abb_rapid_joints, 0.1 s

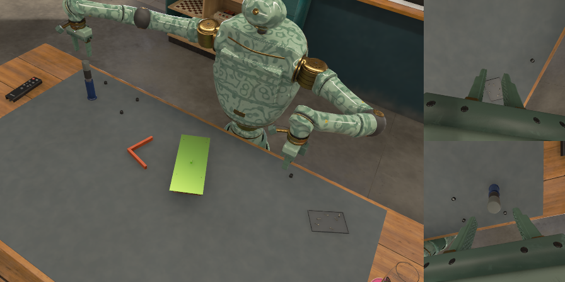R joints 85 80 -52 51 123 -136 18, 376 -719 1032, 0 0 -100, 0 -100 0, 66. L joints 98 65 -75 114 141 -128 5, 442 321 1024, 0 0 -100, -100 -1 0, 28. Torso joints 288. Base. Camera 1310 432 1930, -63 -30 -71, -51 85 9
T_ROB_R: MoveAbsJ [84.9,80.0,-51.5,50.8,123.3,-136.1,18.4], vmax, fine, tool0;
T_ROB_R: g_MoveTo 66.0;
T_ROB_L: MoveAbsJ [97.5,65.3,-75.3,113.7,140.7,-128.2,5.0], vmax, fine, tool0;
T_ROB_L: g_MoveTo 28.3;
Set_torso [287.6];
Set_base [0.0,0.0,0.0];

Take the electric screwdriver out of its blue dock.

T_ROB_R: MoveAbsJ [79.0,81.5,-52.3,52.5,122.3,-127.7,14.2], vmax, fine, tool0;
T_ROB_R: g_MoveTo 53.3;
